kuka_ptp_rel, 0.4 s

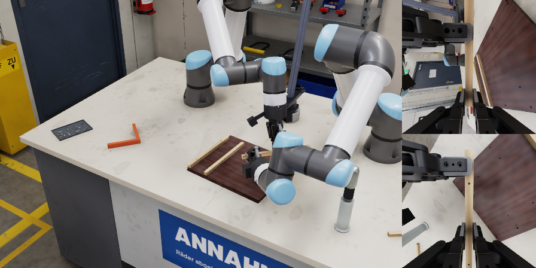R joints 44 22 98 135 90 -91, 437 135 151, 18 19 -97, -68 -69 -26, 12. L joints 3 39 82 53 44 106, 527 84 136, -68 -69 -26, 18 19 -97, 12. Camera 1658 631 1026, -71 -46 -54, -54 84 -2

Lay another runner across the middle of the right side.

R: GRIP(0.5)
L: PTP_REL {A1 -0.01, A2 0.00, A3 0.01, A4 0.02, A5 0.00, A6 -0.08}
L: GRIP(42.1)
